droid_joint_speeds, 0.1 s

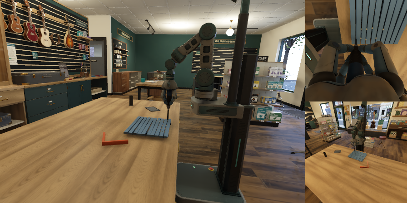R joints -71 83 -5 144 0 42 35, 337 111 158, 0 0 -100, 69 -73 0, 25, tips 0 -23 155, 22 0 156, 0 21 155, -22 0 156. Torso joints 594. Base. Camera 289 1224 398, 14 -97 -21, -99 -15 4

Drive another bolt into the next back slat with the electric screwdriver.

[-0.01, 0.00, 0.00, 0.03, 0.00, -0.03, 0.01, 0.94, 0.000, 0.000, 0.000, 0.000, 0.000, 0.000, 0.000, 0.000, 0.000, 0.000, 0.000, 0.000, 0.000, 0.000, 0.000, 0.00]
